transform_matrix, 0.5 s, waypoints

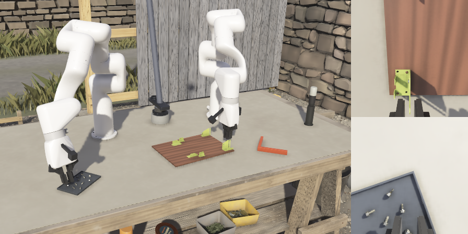R 487 -586 48, 32 13 -94, 36 -93 0, 16. L 455 142 85, 0 0 -100, -100 -8 0, 10. Camera 1772 -748 765, -84 40 -36, 43 91 1
right matrix: 0.878 0.357 0.319 0.487 0.334 -0.934 0.126 -0.586 0.343 -0.004 -0.939 0.048; gripper: 0.016
left matrix: 0.082 -0.997 0.002 0.455 -0.997 -0.082 0.001 0.142 -0.001 -0.002 -1.000 0.085; gripper: 0.010

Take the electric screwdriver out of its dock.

left matrix: 0.248 -0.969 0.003 0.514 -0.969 -0.248 -0.003 0.278 0.003 -0.002 -1.000 0.143; gripper: 0.060
